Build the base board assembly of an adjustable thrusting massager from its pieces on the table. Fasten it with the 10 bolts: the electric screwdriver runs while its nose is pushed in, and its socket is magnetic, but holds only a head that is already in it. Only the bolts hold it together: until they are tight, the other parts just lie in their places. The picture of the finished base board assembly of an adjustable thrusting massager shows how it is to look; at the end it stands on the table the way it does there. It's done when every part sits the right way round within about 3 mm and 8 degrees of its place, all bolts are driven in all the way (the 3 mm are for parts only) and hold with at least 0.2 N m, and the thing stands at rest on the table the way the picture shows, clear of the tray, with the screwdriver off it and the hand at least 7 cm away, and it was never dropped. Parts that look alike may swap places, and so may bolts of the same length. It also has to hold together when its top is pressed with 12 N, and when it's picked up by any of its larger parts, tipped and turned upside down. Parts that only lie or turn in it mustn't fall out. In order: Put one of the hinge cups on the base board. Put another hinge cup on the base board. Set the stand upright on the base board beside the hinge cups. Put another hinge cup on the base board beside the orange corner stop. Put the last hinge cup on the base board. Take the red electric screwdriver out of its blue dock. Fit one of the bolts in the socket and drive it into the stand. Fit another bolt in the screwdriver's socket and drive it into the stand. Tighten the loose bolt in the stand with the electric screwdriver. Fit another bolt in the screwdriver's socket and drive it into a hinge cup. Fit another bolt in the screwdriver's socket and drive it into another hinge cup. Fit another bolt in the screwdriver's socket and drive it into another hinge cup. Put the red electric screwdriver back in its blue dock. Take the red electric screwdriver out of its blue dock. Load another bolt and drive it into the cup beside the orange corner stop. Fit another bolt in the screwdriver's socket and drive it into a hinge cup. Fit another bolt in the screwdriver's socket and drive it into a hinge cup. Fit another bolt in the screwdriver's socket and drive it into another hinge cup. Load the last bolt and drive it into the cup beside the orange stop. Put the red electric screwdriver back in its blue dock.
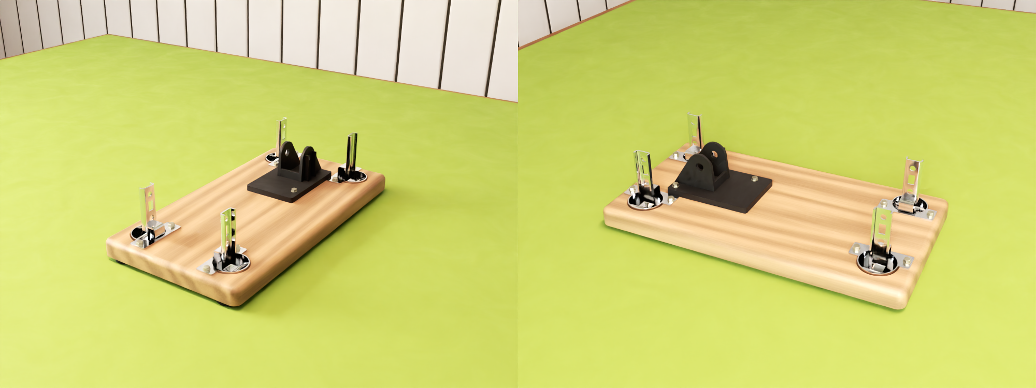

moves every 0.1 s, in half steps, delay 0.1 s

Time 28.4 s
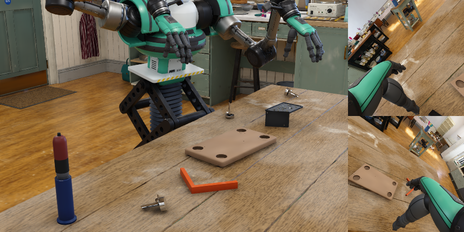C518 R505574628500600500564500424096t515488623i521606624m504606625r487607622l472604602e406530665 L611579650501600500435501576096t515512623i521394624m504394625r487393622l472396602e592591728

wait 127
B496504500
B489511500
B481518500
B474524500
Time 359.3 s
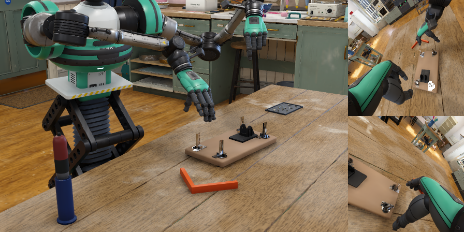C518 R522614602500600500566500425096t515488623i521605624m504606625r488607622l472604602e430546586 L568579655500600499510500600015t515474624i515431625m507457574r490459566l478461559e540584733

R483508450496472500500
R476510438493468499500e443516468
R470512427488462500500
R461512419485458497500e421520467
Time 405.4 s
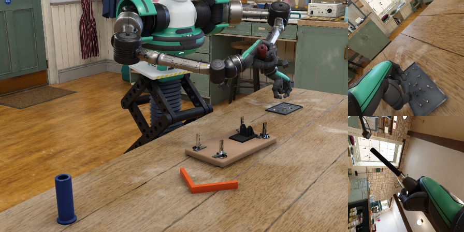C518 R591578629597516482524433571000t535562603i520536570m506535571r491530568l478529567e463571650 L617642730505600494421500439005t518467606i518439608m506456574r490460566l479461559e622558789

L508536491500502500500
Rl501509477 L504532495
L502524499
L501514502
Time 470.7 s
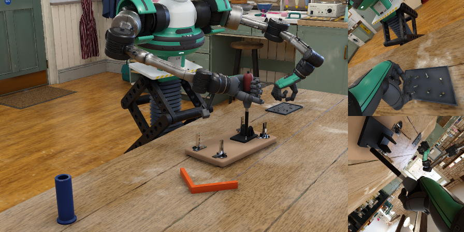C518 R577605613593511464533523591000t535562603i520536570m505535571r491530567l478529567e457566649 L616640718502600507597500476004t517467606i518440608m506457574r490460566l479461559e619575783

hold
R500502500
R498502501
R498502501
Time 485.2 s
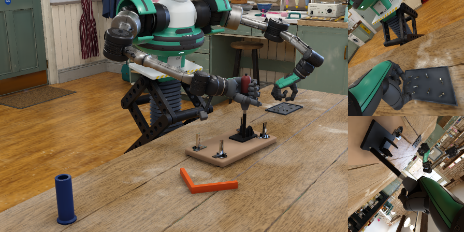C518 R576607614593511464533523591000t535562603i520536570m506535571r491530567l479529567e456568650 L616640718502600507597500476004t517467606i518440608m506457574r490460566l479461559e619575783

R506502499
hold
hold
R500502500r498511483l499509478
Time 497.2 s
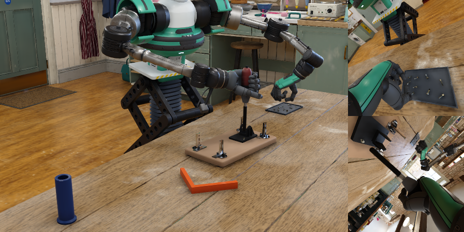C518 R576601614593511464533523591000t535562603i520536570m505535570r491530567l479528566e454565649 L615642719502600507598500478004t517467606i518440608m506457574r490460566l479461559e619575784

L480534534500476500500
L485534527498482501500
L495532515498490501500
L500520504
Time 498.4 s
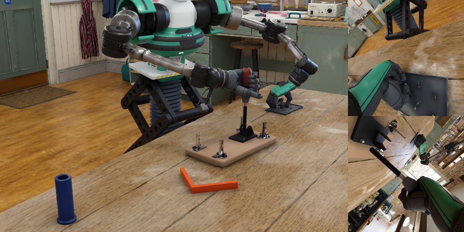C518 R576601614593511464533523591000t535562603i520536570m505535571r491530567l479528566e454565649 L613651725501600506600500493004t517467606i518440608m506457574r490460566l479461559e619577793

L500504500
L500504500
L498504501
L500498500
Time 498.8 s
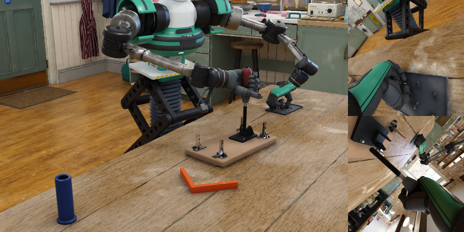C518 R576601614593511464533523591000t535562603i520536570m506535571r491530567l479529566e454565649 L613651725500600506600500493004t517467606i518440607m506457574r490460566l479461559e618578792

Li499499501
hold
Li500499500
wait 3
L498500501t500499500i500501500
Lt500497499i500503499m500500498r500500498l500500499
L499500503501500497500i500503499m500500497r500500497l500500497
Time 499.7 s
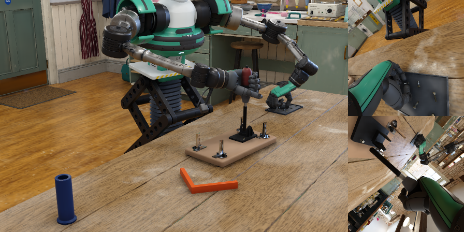C518 R576601614593511464533523591000t535562603i520536570m506535571r491530567l479529566e454565649 L613651725500600506600500493004t517467606i518439608m506457574r490460566l479461559e618578792

Lt500497499i500503499m500500497r500500497
Rr499510482 L500500500m500500497r500500497l501500497
Lt500498499i500502499m500500497r500500497
Lm500500497r500500497l500499498
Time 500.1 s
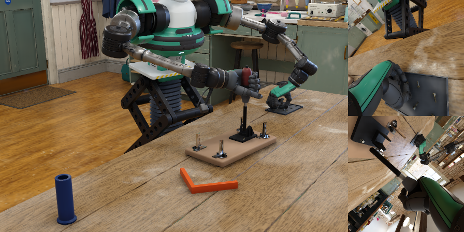C518 R576601614593511464533523591000t535562603i520536570m506535571r491530567l479529566e454565649 L613651725502600507600499493000t517463605i519442607m506457570r490460563l479461556e618578792

Lt500498500i500502500m500500497r500500497l500499498
Lm500500497r500499498l500499498
Lm500499498r500499498l500499498
Rm499507484 Lt500498500i500502500m500499498
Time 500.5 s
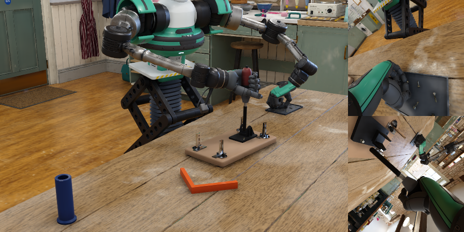C518 R576601614593511464533523591000t535562603i520536570m506535571r491530567l479529566e454565649 L613652725502600507600499493000t518461605i519445606m506457566r490460559l479460553e618578792

L500500500r500499499
hold
Rl499510481 L498502501t500498500i500502500r499499499
hold
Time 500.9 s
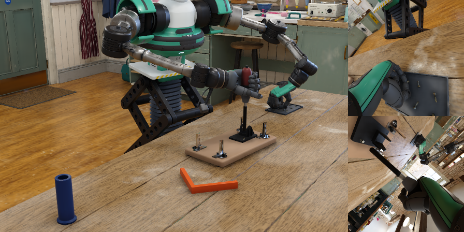C518 R576601614593511464533523591000t535562603i520536570m505535570r491530567l479529566e454565649 L613652725502600507600499493000t518460605i519446607m506456564r490458558l479459552e618578792

Rm500507485 L501500502
Lt500497499
Li500502499
hold
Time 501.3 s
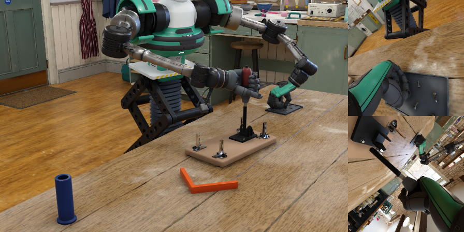C518 R576601614593511464533523591000t535562603i520536570m505535570r491530567l479529566e454565649 L613651725502600507600499493000t517460605i519446607m506456564r490458557l478459552e618578792

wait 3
Rr498510482
hold
Rl500510480
Le467578512
hold
L501502506
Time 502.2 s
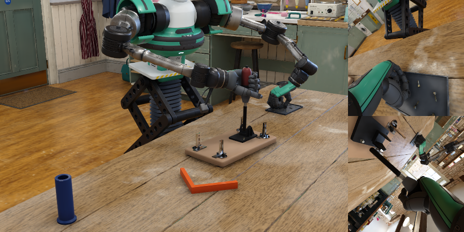C518 R576601614593511464533523591000t535562603i520536570m505535570r491530567l479529566e454565649 L612651725502600506600499492000t517459605i519446607m506456564r490458557l478459552e617581793

L502496503500500500500
Ri501508486r499510482 L500492500t501499500m500500501r500500501
L500486500l500500501
L498480501
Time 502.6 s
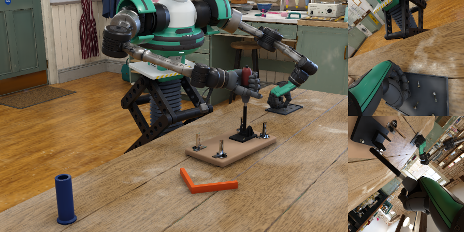C518 R576601614593511464533523591000t535562603i520536570m505535570r491530567l479529566e454565649 L613651725501600507600499492000t517459605i519446607m506456565r490458557l478459552e614587794

L498472501m500500501r500500501
L499472503
L501482502m500500501l501501501
Lm500500501
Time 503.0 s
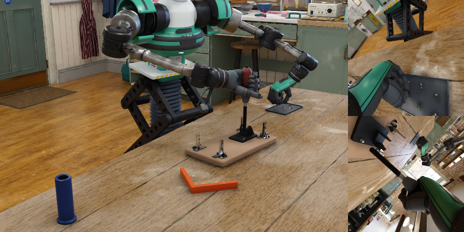C518 R576601614593511464533523591000t535562603i520536570m505535570r491530567l479529566e454565649 L613646725501600506600499492000t518459605i519446607m506456566r490458559l478459553e615586795

hold
Lm500500501
Lr500500501
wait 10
L499488498502496499500
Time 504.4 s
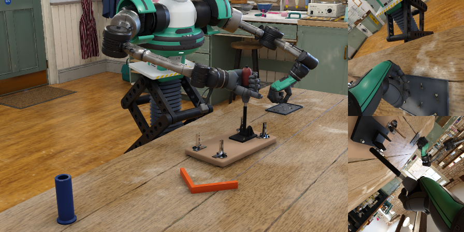C518 R576601614593511464533523591000t535562603i520536570m505535570r491530567l479529566e454565649 L613645725501600507600499492000t518459605i519446607m506456567r490458560l479460554e615586795

L498476497502490496500
L497476490502480492500
L497484486505472488500
L493490483506468487500
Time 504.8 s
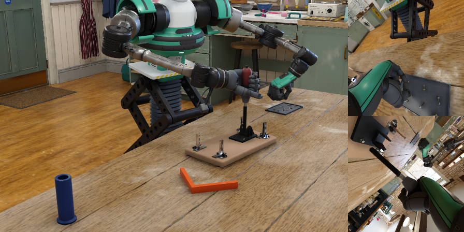C518 R576601614593511464533523591000t535562603i520536570m505535570r491530567l479529566e454565649 L612641724505600509600495503000t518459605i519446607m506456567r490458560l479460554e616584796

L493492483505466485500t500499499
Rl499510481 L493494483505464485500
Ri500508487 L493492483505464485500
L492492482505466485500
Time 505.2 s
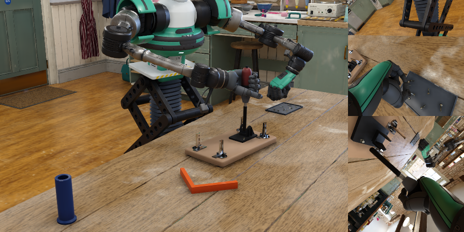C518 R576601614593511464533523591000t535562603i520536570m505535570r491530567l479529566e454565649 L611640720512598516595484527000t518460605i519446607m506456567r490458560l479460554e616584797

Rr499510483 L492492482505466485500
L492492482505466485500
L494492481505466485500
L495492482505464488500e504492495
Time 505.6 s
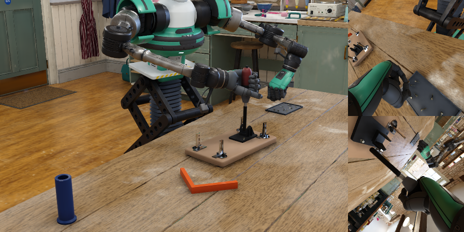C518 R576601614593511464533523591000t535563603i519536570m505535570r491530567l478528566e454565649 L610638717517596524583473549000t518460605i519446607m506456567r490458560l479460554e616583797

Ri501508486 L495492482503464489500
L497492483501464490500
Rl500510480 L495490482500464491500
L496490484496462493500
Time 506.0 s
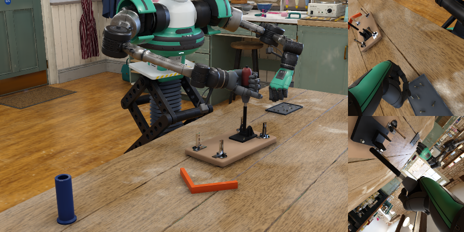C518 R576601614593511464533523591000t535562603i520536570m505535570r491530567l479528566e454565649 L609637713517594530564466568000t518460605i519446607m506456567r490458560l479460554e617582796

Rm500508486 L496492484495462496500
L497492486494462497500
L497490486492464498500
L499492487488464500500
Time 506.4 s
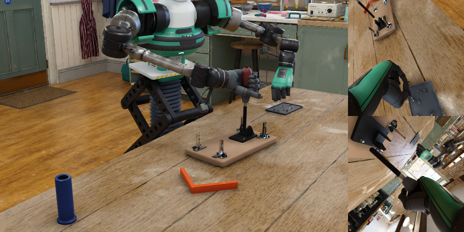C518 R576601614593511464533523591000t535562603i520536570m506535570r491530567l479529566e454565649 L608635709512594531542467585000t518460605i519446607m506456567r490458560l479460554e617582797

Rr499510482 L498492488487464501500
L496494489487464501500
L498492488487464501500
L498492488488464502500
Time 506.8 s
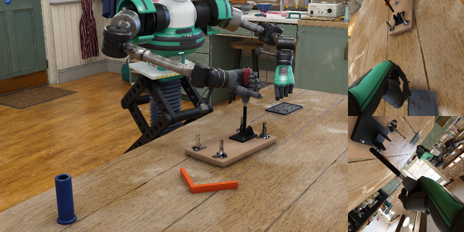C518 R576601614593511464533523591000t535562603i520536570m506535570r491530567l479529566e454565649 L607634706504597524518476595000t518460605i519446607m506456567r490458560l479460554e616582800

Ri501508487 L498492488486466503500
L496494489485466502500
L496494489485464502500
L496492489486464503500
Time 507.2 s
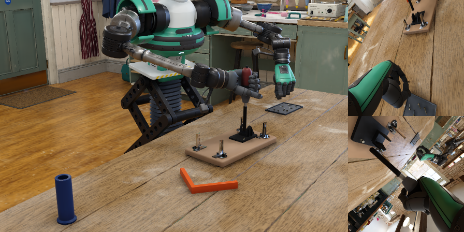C518 R576601614593511464533523591000t535562603i520536570m506535570r491530567l479529566e454565649 L607632703497599514493486599000t518460605i519446607m506456567r490458560l479460554e616582804

L499492489486466503500
L497492490484466504500
L497492490482466505500
R498480501 L498494492481468506500
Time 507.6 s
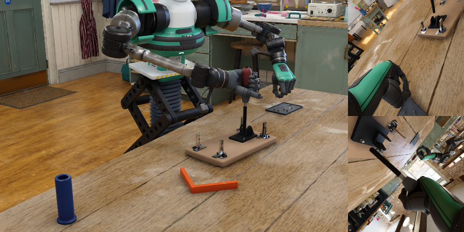C518 R576601614593511464533523591000t535562603i520536570m506535570r491530567l479529566e454565649 L606631700492600501468496595000t518460605i519446607m506456567r490458560l479460554e615583807

R498458501 L497494490479468507500e496500514
R504438507504500500500i502507486 L497494490480470509500
R511428512511500499500 L495494491480470509500
R526444522520500495500 L497494490478470510500
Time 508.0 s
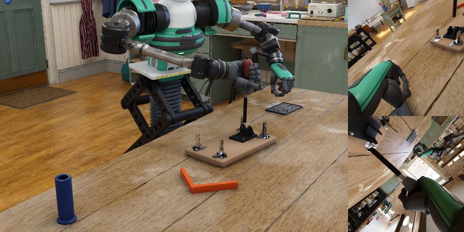C518 R576592615593511464533521592000t535562603i520536570m506535570r491530567l479529566e453562649 L605629697487598484447507585000t518460605i519446607m506456567r490458560l479460554e614583810

R536474530528500493500m499507485 L497494490476472511500
R542496538535500492500i501508487 L497496490475474512500
R544500537536500491500 L497494490475474512500
R542500538535498492500 L497496490475474512500
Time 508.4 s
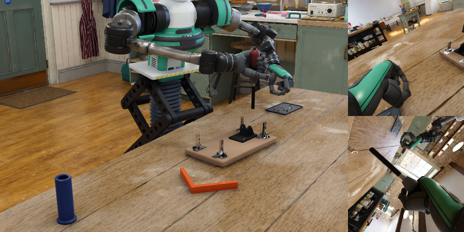C518 R584587622593513467534499594000t535562603i520536570m505535570r491530567l479528566e457562649 L604628694484592464430515570000t518460605i519446607m506456567r490458560l479460554e611586813

R540498537534500490500 L497496490475472512500
R541498536534500490500 L494496490475472512500
R541500536535500492500e533528506 L492496491476474511500
R541500536536500491500 L495496491475474509500
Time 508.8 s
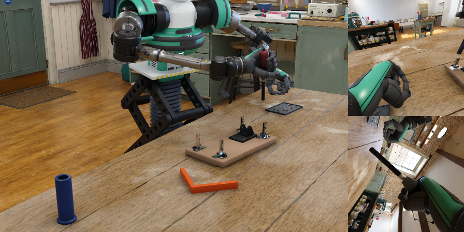C518 R593587629594515471532473591000t535562603i520536570m505535570r491530567l479528566e463568649 L603627691485582445417520552000t518460605i519447607m506456567r490458560l479460554e608592815

R541500536535500489500 L495496491474472510500t499498500
R541504539534500490500l499510481 L492498491475472512500
R542504541532500491500i500508487m500507485e533532513 L494498490475474512500
R536514546527500494500 L494496490476474511500
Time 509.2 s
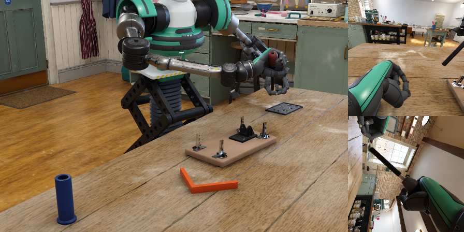C518 R602588637596515475529449581000t535562603i520536570m505535570r491530567l479528566e470576652 L602625689491570429407520531000t517459606i519446607m506456567r490458560l479460554e601601815

R527528551517500497500 L494494490476474511500t500499499e462544485
R516532548 L492486482483482507500
R510526538502500499500i501508487l500510481 L490480471490492503500
R505514520 L493482476
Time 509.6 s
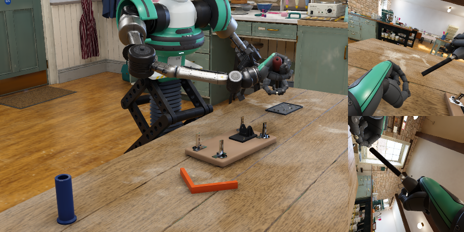C518 R608593647596515477528440575000t535562603i519536570m505535570r491530567l479528566e475583655 L602623685498558419402517514000t517459605i519446607m506456567r490458560l479460554e593610811

L497492490500498500500
hold
hold
R498498501
hold
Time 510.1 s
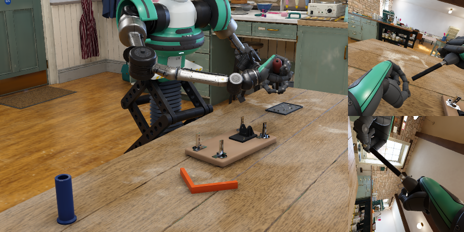C518 R608595649596515477527440575000t535562603i520536570m505535570r491530567l479529566e475585656 L601621683499558418402516512000t517459605i519446607m506456567r490458560l479460554e592612808

hold
Lt501498499
hold
hold
hold
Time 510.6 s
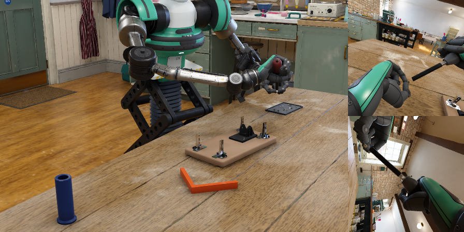C518 R608595649596515477528440575000t535562603i520536570m505535570r491530567l479529566e475585656 L601621683499558418402516512000t517459605i519446607m506456567r490458560l479460554e592612808

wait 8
R500500500501502502500 L498498501499498498500
R499502498502506508500 L498500501499494494500
R496506498503510514500 L498500501498490488500
R494506494504516519500i502508487 L498500501495484482500
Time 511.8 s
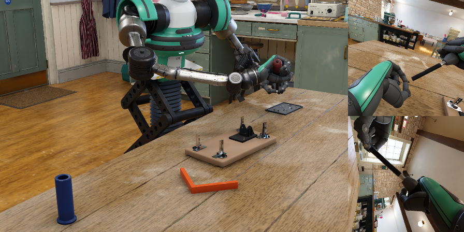C518 R608595649595518474532440574000t535562603i520536570m505535570r491530567l479529566e474585656 L601621683503557418402520510000t517459605i519446607m506456567r490458560l479460554e591613807

R494508494505518520500 L498500501494482481500
R494506497505514518500m500508486 L498500501496486484500
R496504498504508511500i501508487 L498498501497490490500
R497502499501504506500
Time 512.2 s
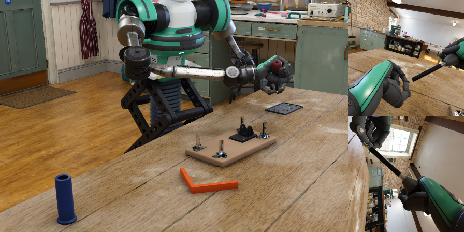C518 R607598647589530465546443568000t535562603i520536570m506535570r491530567l479528566e471585655 L601621683519553417405531499000t517459605i519446607m506456567r490458560l479460554e586617805

Rl499510481 L500498500499498498500
Rr498510483
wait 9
Ri500508487
hold
Rr499510482
hold
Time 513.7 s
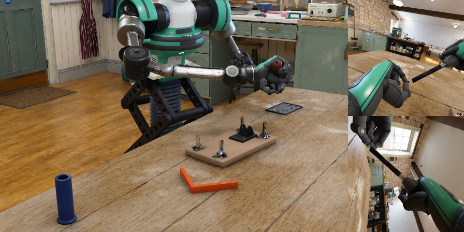C518 R607598647588532464548443567000t535563603i519536570m506535570r491530567l479529566e471585655 L601621683521552417405532497000t517459605i519446607m506456567r490458560l479460554e585618804

Rl500510481
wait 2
Ri501508487
L498500501498496505500t501497499i501503499r500500499
L497498499498492513500m500500499r500500498l500499499
L496498498496488521500m500500498
L496498498494484526500r500499498l500499499e482514476
